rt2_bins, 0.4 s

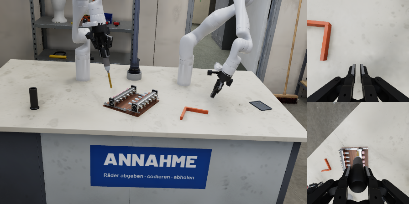R 446 -162 1066, 13 21 -97, -56 -79 -24, 31. L 385 453 839, -8 -34 -94, -98 21 0, 11. Camera 2093 -18 1566, -90 7 -42, 4 100 7

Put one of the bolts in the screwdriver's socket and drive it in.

0 128 128 128 128 128 128 253 127 136 127 133 128 182 222
